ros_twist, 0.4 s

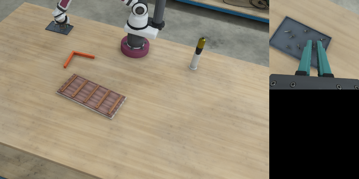R 0 -461 787, -59 -26 -77, -41 91 1, 11. Camera 1196 291 1781, -65 -14 -75, -31 95 9

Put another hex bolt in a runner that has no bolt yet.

twist: {linear: {x: 0.005, y: 0.003, z: -0.017}, angular: {x: 0.00, y: 0.00, z: 0.02}}
gripper: {position: 0.011}
